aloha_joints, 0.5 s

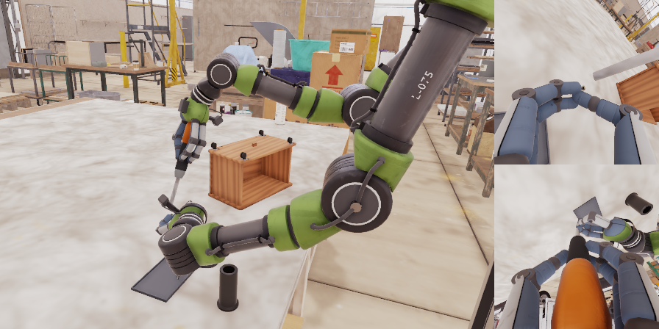R joints -29 32 76 -10 -70 -125, 650 132 262, 0 43 -90, -96 27 13, 19, tips 0 -17 144, 12 21 146, -12 16 146. L joints 17 11 56 95 -76 16, 641 190 104, 81 -40 -42, -16 -86 49, 0, tips 0 3 129, 12 -3 131, -12 -4 131. Torso joints 716. Base. Camera 69 776 565, 48 -80 -35, -85 -53 4
[0.293, 0.184, 0.978, 1.665, -1.333, 0.285, 0.00, 0.000, 0.003, 0.129, 0.012, -0.003, 0.131, -0.012, -0.004, 0.131, -0.504, 0.563, 1.332, -0.169, -1.225, -2.182, 0.15, 0.000, -0.017, 0.144, 0.012, 0.021, 0.146, -0.012, 0.016, 0.146, 0.716, 0.000, 0.000, 0.000]

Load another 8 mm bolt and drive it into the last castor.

[0.293, 0.184, 0.980, 1.663, -1.332, 0.285, 0.00, 0.000, 0.004, 0.128, 0.012, -0.003, 0.130, -0.012, -0.002, 0.130, -0.459, 0.571, 1.485, -0.133, -1.378, -2.250, 0.03, 0.000, 0.004, 0.134, 0.012, 0.004, 0.140, -0.012, 0.001, 0.140, 0.716, 0.000, 0.000, 0.000]
